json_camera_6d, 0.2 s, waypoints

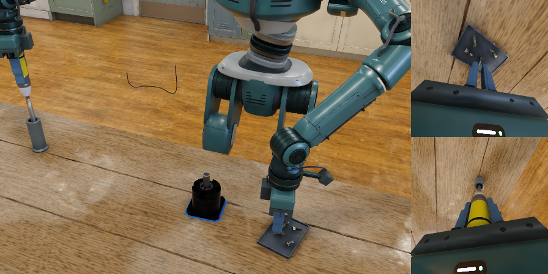R -490 -163 1048, -1 84 54, -14 -54 83, 34. L 161 193 877, -1 83 55, -20 54 -82, 10. Base. Camera 676, 1 -84 -55
{"right": {"position": [-0.490, -0.163, 1.048], "rotation": [-0.990, 0.073, -0.124, -0.144, -0.538, 0.831], "gripper": 0.034}, "left": {"position": [0.161, 0.193, 0.877], "rotation": [0.980, 0.117, -0.162, -0.200, 0.538, -0.819], "gripper": 0.010}, "base": [0.000, 0.000, 0.000]}

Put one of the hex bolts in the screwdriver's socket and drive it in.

{"right": {"position": [-0.490, -0.183, 1.035], "rotation": [-0.990, 0.080, -0.120, -0.144, -0.538, 0.830], "gripper": 0.022}, "left": {"position": [0.160, 0.194, 0.877], "rotation": [0.980, 0.118, -0.162, -0.200, 0.538, -0.819], "gripper": 0.010}, "base": [-0.001, 0.001, 0.000]}
